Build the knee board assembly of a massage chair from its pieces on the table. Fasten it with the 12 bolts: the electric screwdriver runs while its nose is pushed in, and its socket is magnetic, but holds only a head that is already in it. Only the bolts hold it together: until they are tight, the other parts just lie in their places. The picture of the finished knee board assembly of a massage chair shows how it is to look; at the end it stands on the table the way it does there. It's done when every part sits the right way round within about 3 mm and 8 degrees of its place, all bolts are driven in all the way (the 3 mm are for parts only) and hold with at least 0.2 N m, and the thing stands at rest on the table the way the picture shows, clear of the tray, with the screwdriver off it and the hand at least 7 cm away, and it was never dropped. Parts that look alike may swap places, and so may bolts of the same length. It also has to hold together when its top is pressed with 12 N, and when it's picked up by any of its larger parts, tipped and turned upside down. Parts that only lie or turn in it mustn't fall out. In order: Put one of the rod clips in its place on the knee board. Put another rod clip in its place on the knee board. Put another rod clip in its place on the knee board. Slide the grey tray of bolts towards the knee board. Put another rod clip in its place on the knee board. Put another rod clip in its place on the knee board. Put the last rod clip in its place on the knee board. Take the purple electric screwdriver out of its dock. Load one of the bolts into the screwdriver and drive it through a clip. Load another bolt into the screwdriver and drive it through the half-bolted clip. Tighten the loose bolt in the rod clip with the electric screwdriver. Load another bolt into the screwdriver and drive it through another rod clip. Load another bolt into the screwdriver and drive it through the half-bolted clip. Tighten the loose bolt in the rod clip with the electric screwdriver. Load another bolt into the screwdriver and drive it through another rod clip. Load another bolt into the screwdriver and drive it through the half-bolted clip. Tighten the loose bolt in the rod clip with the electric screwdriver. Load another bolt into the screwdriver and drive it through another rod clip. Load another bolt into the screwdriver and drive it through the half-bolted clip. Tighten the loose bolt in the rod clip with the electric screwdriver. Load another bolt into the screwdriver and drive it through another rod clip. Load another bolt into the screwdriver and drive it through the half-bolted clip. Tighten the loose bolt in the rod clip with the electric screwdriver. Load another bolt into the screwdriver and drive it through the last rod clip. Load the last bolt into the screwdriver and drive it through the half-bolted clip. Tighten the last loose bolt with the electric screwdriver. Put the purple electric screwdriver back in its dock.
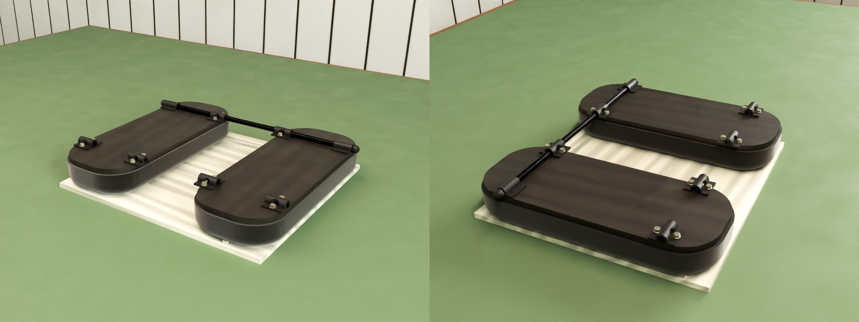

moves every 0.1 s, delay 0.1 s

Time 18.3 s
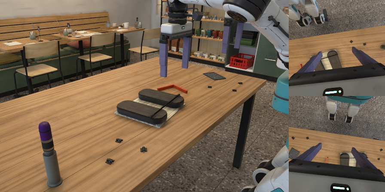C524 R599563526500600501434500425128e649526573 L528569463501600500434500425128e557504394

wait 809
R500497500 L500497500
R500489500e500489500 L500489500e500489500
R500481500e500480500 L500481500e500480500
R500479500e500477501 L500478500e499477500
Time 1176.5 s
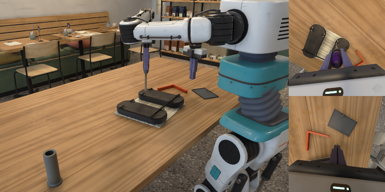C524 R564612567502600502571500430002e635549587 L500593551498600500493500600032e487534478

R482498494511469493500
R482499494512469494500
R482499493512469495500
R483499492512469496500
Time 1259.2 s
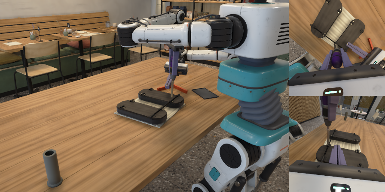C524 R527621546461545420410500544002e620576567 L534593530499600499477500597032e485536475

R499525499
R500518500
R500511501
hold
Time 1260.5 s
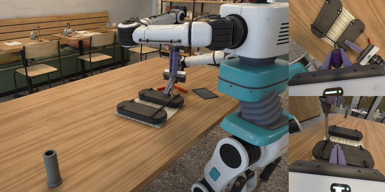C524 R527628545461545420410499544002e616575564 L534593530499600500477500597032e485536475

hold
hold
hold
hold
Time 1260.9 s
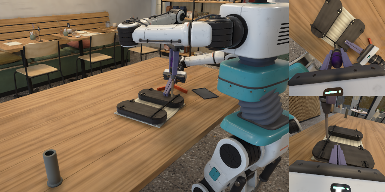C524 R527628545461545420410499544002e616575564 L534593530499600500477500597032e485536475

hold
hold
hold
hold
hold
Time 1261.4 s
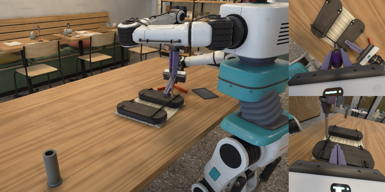C524 R527628545461545420410499544002e616575564 L534593530499600500477500597032e485536475

hold
hold
hold
hold
hold
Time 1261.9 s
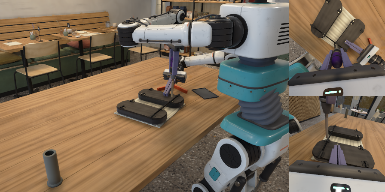C524 R527628545461545420410499544002e616575564 L534593530499600500477500597032e485536475

hold
hold
hold
hold
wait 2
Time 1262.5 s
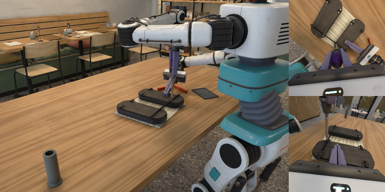C524 R527628545461545420410499544002e616575564 L534593530499600500477500597032e485536475

hold
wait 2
L500495501
L499487501500502500500
L497478506500506500500
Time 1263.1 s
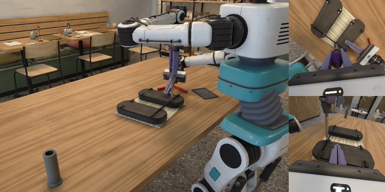C524 R527628545461545420410499544002e616575564 L534592530499600500477500597032e485536475

L494470513500510500500e503482509
L492474521500512500500e505477511
Re500500501 L490488528500513500500
L491504527500512500500
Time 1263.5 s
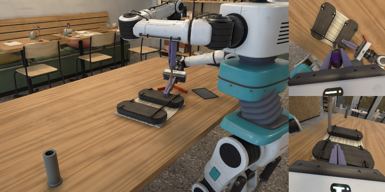C524 R527628545461545420410499544002e616575564 L531581537499600499493501600032e487528480

L493516518501509501500
L496520508501506501500
L498516503501503500500
L500510501
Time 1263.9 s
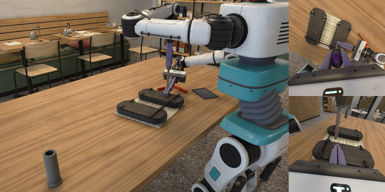C524 R527628546461545420410499544002e616574564 L529587543498600500505500600032e488531482

hold
hold
hold
hold
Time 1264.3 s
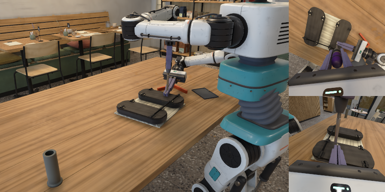C524 R527628546461545420410499544002e616574564 L529589543498600500505500600032e488532482

hold
hold
hold
hold
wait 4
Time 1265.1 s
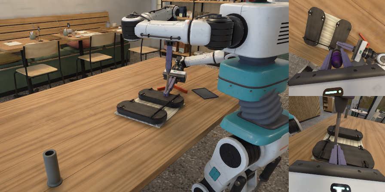C524 R527628546461545420410499544002e616574564 L529589543498600500505500600032e488532482

hold
hold
hold
hold
hold
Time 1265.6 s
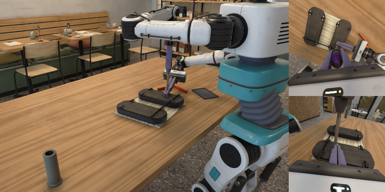C524 R527628546461545420410499544002e616574564 L529589543498600500505500600032e488532482

hold
hold
hold
hold
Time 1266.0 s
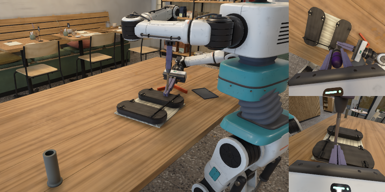C524 R527628546461545420410499544002e616574564 L529589543498600500505500600032e488532482

hold
hold
hold
hold
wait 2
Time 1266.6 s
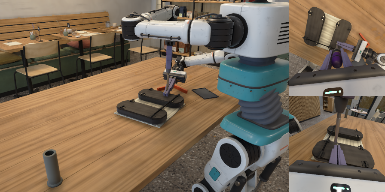C524 R527628546461545420410499544002e616574564 L529589543498600500505500600032e488532482

hold
hold
hold
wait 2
L497501501
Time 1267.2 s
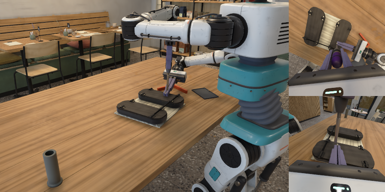C524 R527628546461545420410499544002e616574564 L529589543498600500505500600032e488532482

L494502502
L493504502
L495505502
R501506501 L497505502
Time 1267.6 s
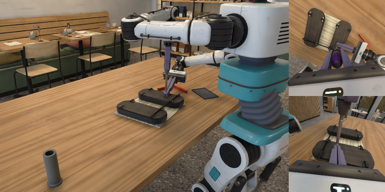C524 R527628546461545420410499544002e616574564 L527591544499600500505500600032e488532481

L499504501
hold
L499502500
hold
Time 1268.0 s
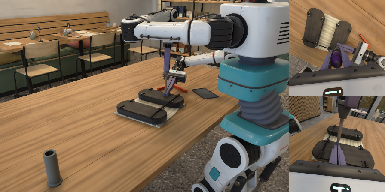C524 R527628546460545420410499544002e616574564 L527592544499600500505500600032e488533481

L497501501
L497501500
L499501499
L502501498
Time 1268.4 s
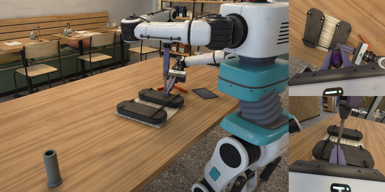C524 R527628546460545420410499544002e616574564 L526592544499600500505500600032e488533481

L503501498
L502501499499498500500
L500501501499494500500
L500501502499491499500
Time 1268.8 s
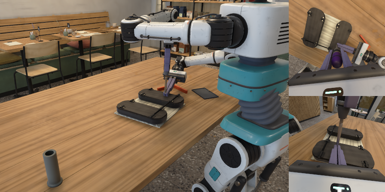C524 R527628546460545420410499544002e616574564 L527592544498600500501500600032e488533481

L501500504499490499500
L501500503
L499499502501503499500e499497498
L497499500501511499500
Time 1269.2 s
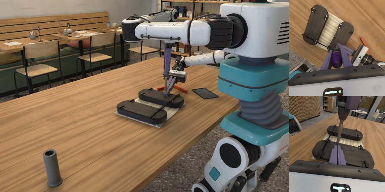C524 R527628546460545420410499544001e616574564 L527593544498600499493501600032e488533483

L497499500501515499500
L498499500501516500500
L500499500501514501500
L501499500500506501500
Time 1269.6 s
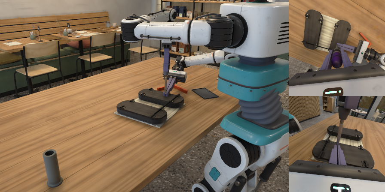C524 R527628546460545420410499544002e616574564 L526593544499600500515500599032e488533481

L500499500500494500500
L499500500500490500500
hold
hold
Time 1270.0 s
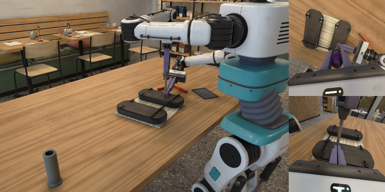C524 R527628546460545420410499544002e616574564 L526593544499600500509500600032e488533481

hold
hold
hold
hold
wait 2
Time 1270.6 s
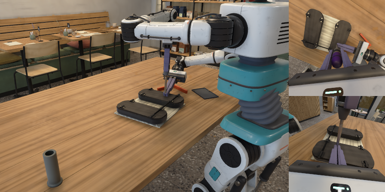C524 R527628546460545420410499544002e616574564 L526593544499600500509500600032e488533481

hold
hold
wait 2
R501507501501500499514
R501507501501500499507
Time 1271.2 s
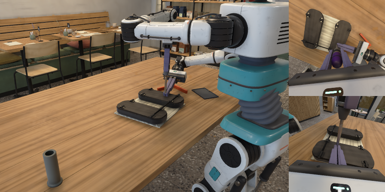C524 R527628546460545420410499544002e615574564 L526593544499600500509500600032e488533481

hold
hold
hold
hold
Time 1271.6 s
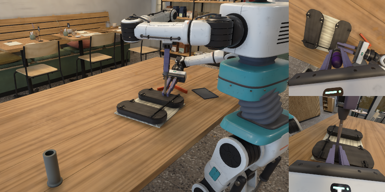C524 R527628546460545420410499544007e615574564 L526593544498600500509500600032e488533481

hold
hold
hold
hold
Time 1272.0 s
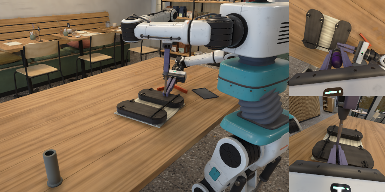C524 R527628546460545420410499544007e615574564 L526593544498600500509500600032e488533481

L500499500
hold
hold
hold
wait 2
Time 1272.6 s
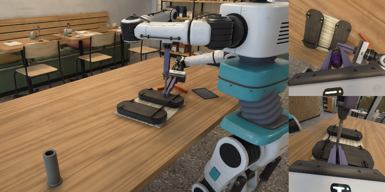C524 R527628546460545420410499544007e615574564 L526593544498600500509500600032e488533481

hold
hold
hold
hold
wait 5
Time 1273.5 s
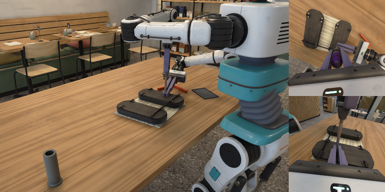C524 R527628546460545420410499544007e615574564 L526593544498600500509500600032e488533481

hold
hold
hold
hold
